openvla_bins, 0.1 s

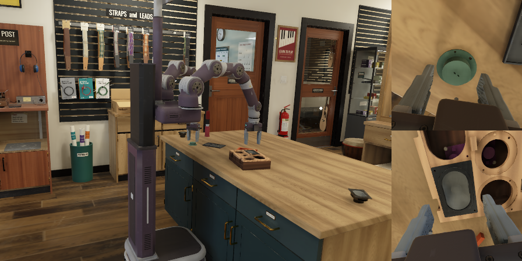R 350 73 1940, -3 98 18, -97 1 -25, 73. L -21 67 2336, -3 98 19, 82 13 -55, 64. Base. Camera 554, 3 -98 -19

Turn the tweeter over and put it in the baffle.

128 128 128 128 128 128 198 128 130 128 128 128 128 174 128 128 128
